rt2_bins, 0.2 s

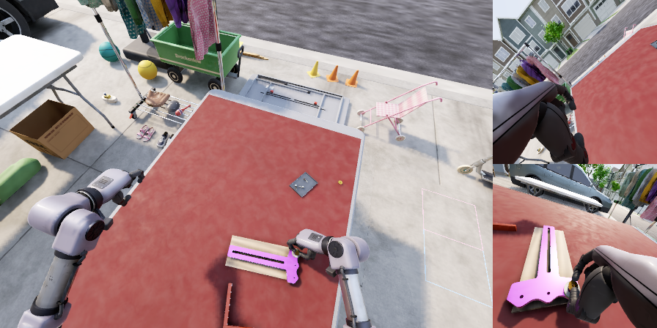R 353 -192 794, -22 21 -95, 68 73 0, 3, tips 15 34 108, 22 59 109, 5 44 67, -12 41 60, -27 39 54. L 509 361 1027, 26 0 -97, -91 34 -24, 26, tips 15 -18 108, 23 -75 110, 5 -43 74, -11 -40 66, -27 -37 60. Base. Head 0 58. Camera 229 0 1627, 53 0 -85, 0 -100 0

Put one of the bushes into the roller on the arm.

0 128 128 126 128 128 128 255 128 128 128 128 128 128 128 128 128 128 128 128 128 128 128 128 128 128 128 128 128 184 128 128 128 128 128 128 128 128 128 128 128 128 128 128 128 128 128 128 128 128
